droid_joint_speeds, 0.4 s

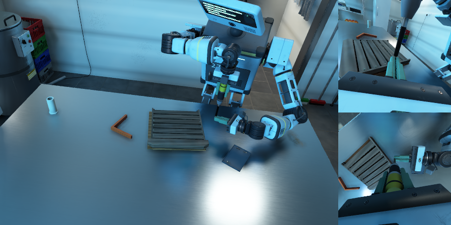R joints 134 8 -85 90 105 -97 83, 453 29 273, -1 0 -100, 0 100 0, 32. L joints 64 35 -46 97 124 -63 104, 452 38 114, -20 -97 -15, -98 20 0, 2. Torso joints 376. Base. Camera 1493 109 937, -74 -24 -63, -36 93 7

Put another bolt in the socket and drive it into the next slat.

[0.00, 0.00, 0.00, 0.03, 0.00, 0.00, 0.03, 0.87, 0.00, 0.00, 0.00, 0.00, 0.00, 0.00, 0.00, 0.98, 0.000, 0.000, 0.000, 0.000]
